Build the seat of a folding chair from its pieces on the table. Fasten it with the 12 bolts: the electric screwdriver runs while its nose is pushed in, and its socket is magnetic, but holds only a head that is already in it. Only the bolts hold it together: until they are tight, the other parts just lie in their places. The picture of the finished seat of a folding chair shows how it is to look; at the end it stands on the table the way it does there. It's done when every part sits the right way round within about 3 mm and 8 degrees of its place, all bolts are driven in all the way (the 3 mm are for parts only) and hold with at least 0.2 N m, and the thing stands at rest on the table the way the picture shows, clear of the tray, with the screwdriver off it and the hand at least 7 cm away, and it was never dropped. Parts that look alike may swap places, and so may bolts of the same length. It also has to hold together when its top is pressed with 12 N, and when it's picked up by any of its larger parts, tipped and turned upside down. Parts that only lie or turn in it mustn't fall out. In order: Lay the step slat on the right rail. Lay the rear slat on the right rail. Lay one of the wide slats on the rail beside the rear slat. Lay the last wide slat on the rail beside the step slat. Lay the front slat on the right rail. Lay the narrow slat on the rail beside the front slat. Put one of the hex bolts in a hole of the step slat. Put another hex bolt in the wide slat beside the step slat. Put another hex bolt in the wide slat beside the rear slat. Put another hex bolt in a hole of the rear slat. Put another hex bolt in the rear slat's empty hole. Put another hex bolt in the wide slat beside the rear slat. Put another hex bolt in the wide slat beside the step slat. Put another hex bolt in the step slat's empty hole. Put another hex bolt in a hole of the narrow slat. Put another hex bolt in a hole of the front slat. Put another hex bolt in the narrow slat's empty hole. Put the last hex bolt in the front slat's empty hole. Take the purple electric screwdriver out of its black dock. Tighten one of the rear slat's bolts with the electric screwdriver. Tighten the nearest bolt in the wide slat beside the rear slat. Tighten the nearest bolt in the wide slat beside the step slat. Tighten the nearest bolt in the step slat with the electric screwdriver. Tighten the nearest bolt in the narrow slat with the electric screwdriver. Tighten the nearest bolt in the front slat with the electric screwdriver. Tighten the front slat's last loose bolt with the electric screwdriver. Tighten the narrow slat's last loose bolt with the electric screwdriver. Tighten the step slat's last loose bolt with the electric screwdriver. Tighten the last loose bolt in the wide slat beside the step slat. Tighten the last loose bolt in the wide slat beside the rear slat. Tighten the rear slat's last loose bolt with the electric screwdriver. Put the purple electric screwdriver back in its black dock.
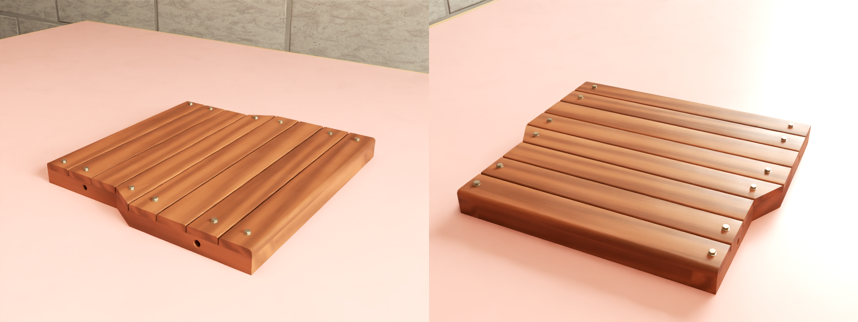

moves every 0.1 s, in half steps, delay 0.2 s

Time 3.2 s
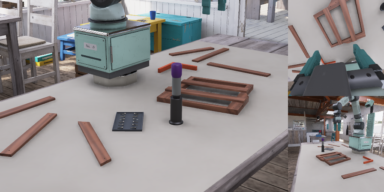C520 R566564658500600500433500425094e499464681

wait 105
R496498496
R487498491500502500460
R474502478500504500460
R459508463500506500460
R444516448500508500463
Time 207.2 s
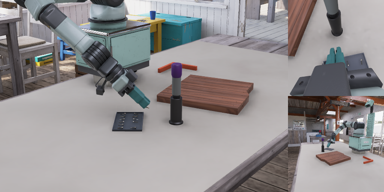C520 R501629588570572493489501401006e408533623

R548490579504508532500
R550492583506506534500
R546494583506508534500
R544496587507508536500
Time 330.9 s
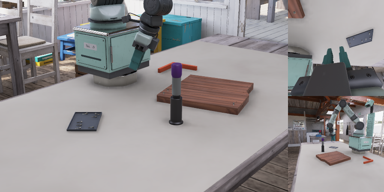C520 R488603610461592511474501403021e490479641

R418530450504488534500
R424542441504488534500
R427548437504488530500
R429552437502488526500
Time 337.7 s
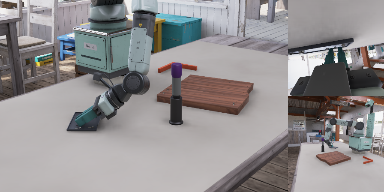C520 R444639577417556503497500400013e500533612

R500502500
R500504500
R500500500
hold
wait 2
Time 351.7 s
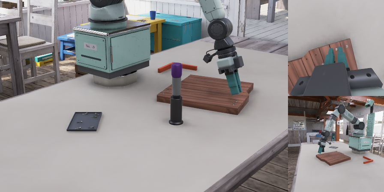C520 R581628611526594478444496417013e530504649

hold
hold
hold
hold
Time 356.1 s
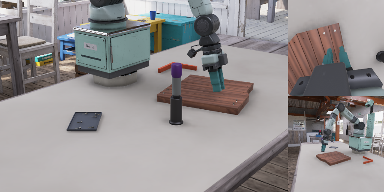C520 R562625612519597485449496414021e520497644

R391496516511490519500
R389496514512488521500
R391498512512488523500
R393500512512488525500
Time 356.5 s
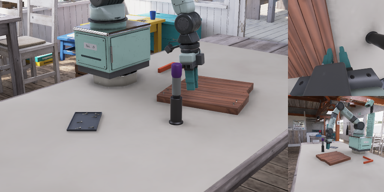C520 R539624614507600493456497410021e510491639

R393500512512486525500
R396502510510484527500
R396504506510484529500
R398504501510484533500
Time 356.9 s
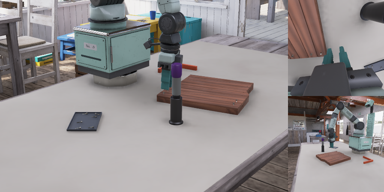C520 R516624617490599502465498406021e503489637

R403504495510484533500
R409506487508484533500
R412508478506484534500
R415510468506484534500
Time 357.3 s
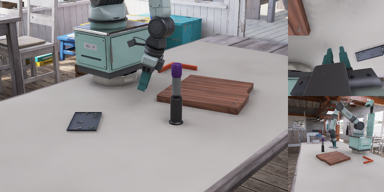C520 R494625617467594506477498403021e504491635

R415510460506484534500
R418510450504484534500
R422510442502484532500
R421512432500484532500
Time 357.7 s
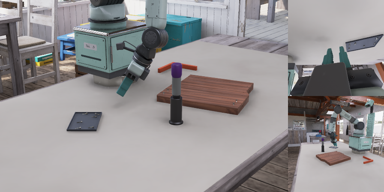C520 R476627611445583506489500401021e509500631

R420514426500486530500
R424516425500486526500
R429516431500488524500
R444518444497490520500
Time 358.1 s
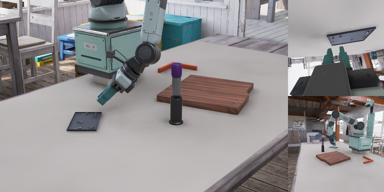C520 R459629597427569500500500400021e512513625

R461520461497492514500
R480520477
R491514491
R500508496
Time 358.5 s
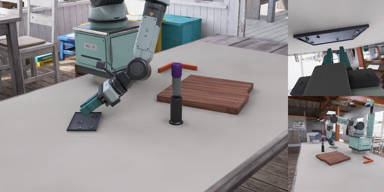C520 R447633585418557494507500400021e512527620

R500504500
hold
hold
hold
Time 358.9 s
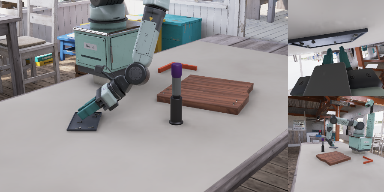C520 R445635583418557494508500400021e512529619

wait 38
R500502500500500502492
R498506498
R496510498
R494510498500498500500
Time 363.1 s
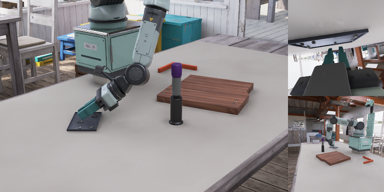C520 R445635584417556494508500400013e512529620

R496510498
R496510498
R496510498
hold
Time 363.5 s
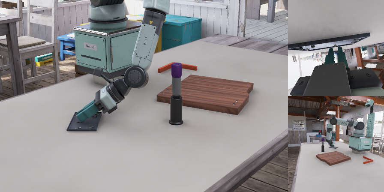C520 R444637583417556493509500400013e512532619

R500502500
R500502500
R500504500
R500504500
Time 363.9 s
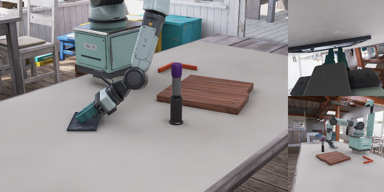C520 R444639583417556493509500400013e512533619

hold
R500502500
R500504500
R500500500
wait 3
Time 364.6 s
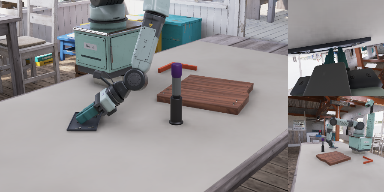C520 R444639583417556493509500400013e512534619

hold
hold
R500500500500500500487
hold
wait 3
